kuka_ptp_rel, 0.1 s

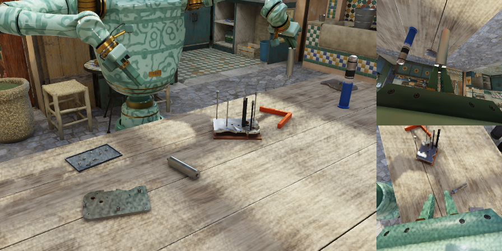R joints 85 77 -83 127 102 -55 -23, 457 -230 226, 38 52 -77, 92 -17 34, 24. L joints 117 51 -119 100 131 -148 21, 478 444 264, -11 73 -67, -99 -13 2, 8. Torso joints 303. Base. Camera 1383 -703 553, -74 53 -42, 58 82 0

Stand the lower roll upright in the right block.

R: PTP_REL {A1 -0.07, A2 -0.10, A3 -0.05, A4 -0.14, A5 -0.04, A6 0.06, A7 -0.07}
L: PTP_REL {A1 2.50, A2 1.61, A3 0.88, A4 5.15, A5 -3.16, A6 1.66, A7 -5.98}
L: GRIP(0.0)
